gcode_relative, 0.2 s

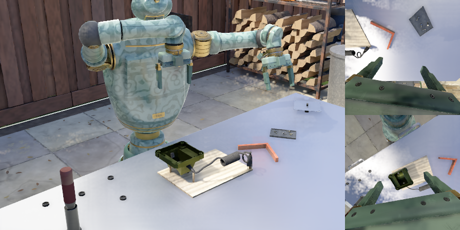R 410 -34 1087, 0 0 -100, 0 100 0, 110. L 468 418 1023, 38 0 -92, 7 100 3, 102. Base. Camera 1804 -674 1623, -84 38 -40, 42 91 -2

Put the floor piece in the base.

T1 G91 G1 X-0.2 Y-0.1 Z0.5
T2 G91 G1 X-19.4 Y34.8 Z-15.9 A1.2 B2.0 C-3.3 S96.9
